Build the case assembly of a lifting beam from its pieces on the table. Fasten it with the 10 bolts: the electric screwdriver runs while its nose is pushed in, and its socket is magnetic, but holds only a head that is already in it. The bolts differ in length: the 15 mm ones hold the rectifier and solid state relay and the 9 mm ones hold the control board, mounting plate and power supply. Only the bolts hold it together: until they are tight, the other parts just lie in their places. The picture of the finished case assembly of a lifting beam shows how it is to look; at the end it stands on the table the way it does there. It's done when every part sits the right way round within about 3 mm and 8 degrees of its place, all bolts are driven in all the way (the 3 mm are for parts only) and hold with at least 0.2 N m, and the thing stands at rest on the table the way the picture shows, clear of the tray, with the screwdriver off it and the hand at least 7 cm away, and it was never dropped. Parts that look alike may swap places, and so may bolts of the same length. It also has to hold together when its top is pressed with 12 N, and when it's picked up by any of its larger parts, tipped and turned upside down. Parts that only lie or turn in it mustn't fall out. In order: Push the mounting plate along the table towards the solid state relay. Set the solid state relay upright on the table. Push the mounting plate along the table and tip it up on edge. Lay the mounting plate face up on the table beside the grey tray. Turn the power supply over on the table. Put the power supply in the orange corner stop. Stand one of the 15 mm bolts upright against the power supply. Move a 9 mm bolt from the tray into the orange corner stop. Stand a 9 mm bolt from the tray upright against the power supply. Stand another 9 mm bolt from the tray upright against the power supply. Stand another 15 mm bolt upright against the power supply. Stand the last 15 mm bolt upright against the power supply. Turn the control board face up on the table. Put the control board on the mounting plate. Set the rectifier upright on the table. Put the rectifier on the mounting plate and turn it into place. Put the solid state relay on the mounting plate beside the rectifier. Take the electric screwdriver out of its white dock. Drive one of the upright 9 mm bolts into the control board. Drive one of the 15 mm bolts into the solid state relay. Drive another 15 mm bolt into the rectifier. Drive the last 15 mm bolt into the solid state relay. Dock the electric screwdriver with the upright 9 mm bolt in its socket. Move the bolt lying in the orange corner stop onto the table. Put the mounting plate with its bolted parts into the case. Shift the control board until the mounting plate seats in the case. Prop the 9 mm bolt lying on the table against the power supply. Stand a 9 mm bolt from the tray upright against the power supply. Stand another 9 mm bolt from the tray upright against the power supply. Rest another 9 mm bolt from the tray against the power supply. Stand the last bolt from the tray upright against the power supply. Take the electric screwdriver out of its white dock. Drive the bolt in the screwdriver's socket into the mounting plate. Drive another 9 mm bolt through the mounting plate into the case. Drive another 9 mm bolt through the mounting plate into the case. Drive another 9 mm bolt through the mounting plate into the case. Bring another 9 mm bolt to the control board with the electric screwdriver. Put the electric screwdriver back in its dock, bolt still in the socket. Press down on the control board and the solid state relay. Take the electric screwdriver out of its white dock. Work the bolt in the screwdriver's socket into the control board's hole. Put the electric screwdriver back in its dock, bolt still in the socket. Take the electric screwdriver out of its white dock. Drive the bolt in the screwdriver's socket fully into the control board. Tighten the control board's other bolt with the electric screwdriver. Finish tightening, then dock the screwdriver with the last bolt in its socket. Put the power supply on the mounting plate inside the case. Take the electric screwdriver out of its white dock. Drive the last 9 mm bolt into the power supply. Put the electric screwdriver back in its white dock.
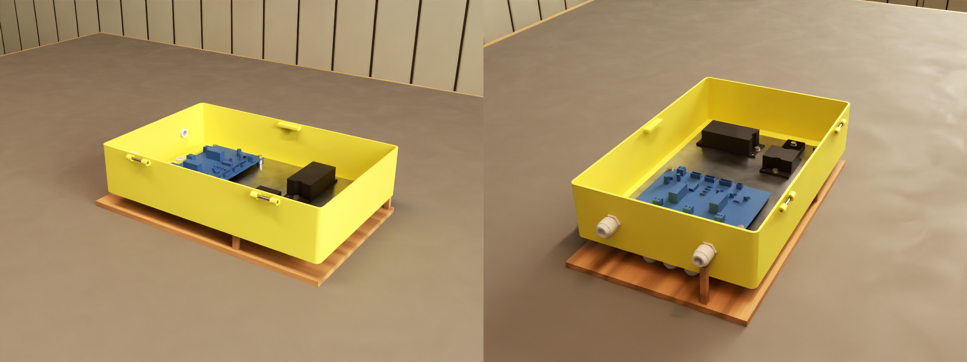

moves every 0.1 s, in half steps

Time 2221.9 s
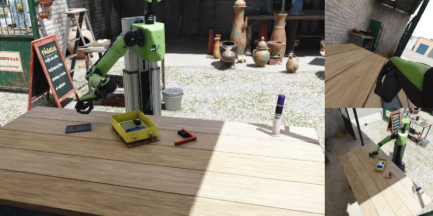C521 R382671680471593476405475517000t519541606i520553607m507544566r490542558e389638754

R533492486499490494500 B500500464
R537492485499488494500 B500500475
R540494481498488492500 B500500487
R540494481498488492500
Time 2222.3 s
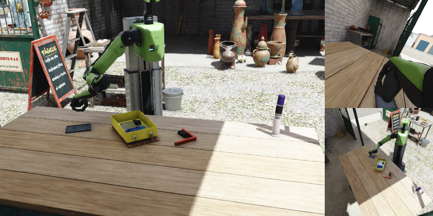C521 R377670684476594475404480517000t519541606i520553607m507544566r490542558e385640759

R536494483498488492500
R527496487499492494500
R516498492500496496500
hold
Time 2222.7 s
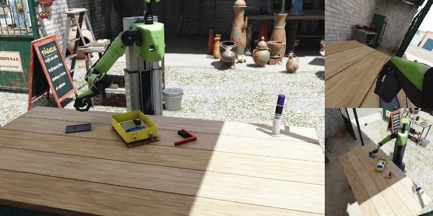C521 R383669681481595474402484512000t519541606i520553607m507544566r490542558e388641758

R502500499500498500500
hold
hold
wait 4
R502500499
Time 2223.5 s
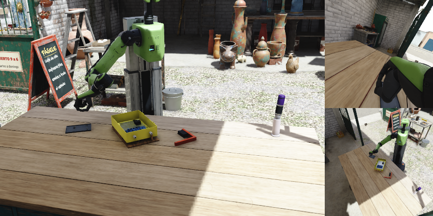C521 R383669681482595474402484511000t519541606i520553607m507544566r490542558e388641758

R506504499504494500500
R513508498509486500500
R520514495513480498500
R524518495516476497500
